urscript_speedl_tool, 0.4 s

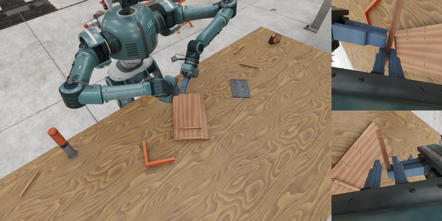R 1 667 681, 31 71 63, 32 -70 64, 24. L 36 676 685, -32 71 -63, 32 71 63, 9. Base. Camera 851, -5 76 64, 100 7 0

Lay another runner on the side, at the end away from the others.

speedl(in_tool([0.002, 0.003, 0.025, 0.00, 0.00, 0.00]), a=5) # right
rq_move(200) # right
speedl(in_tool([0.000, 0.000, 0.000, 0.00, 0.00, 0.00]), a=5) # left
rq_move(254) # left
set_base([0.000, 0.000, 0.000])
